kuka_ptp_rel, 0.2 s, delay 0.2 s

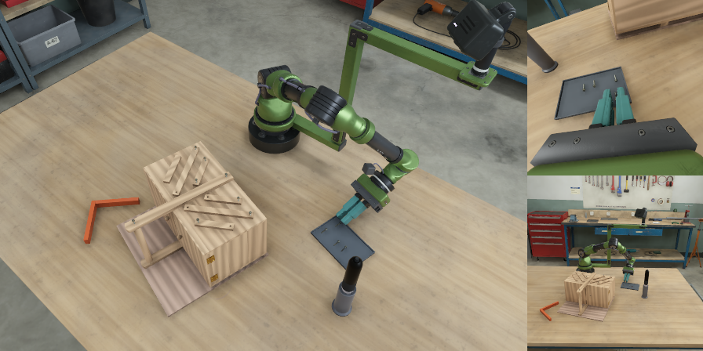R joints -58 62 47 103 -130 129 -63, 154 362 788, 82 -27 -51, -32 -95 0, 11. Camera 813 622 1745, -50 -41 -76, -63 77 0

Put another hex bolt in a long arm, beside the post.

PTP_REL {A1 0.14, A2 0.35, A3 -0.19, A4 0.05, A5 -0.15, A6 -0.31, A7 0.37}
